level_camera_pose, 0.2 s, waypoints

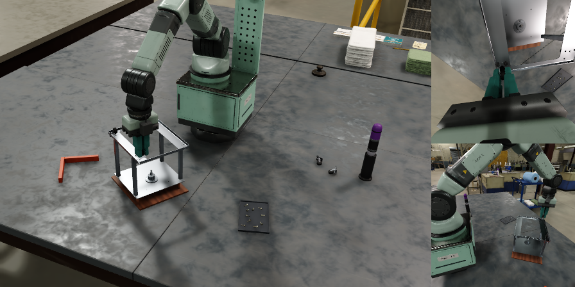R -189 807 1246, 0 100 0, 81 0 58, 11. Camera 1026, 2 53 85, 100 -4 0
R453702561500600500581500558011

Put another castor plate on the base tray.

R453703561500600500582500558000
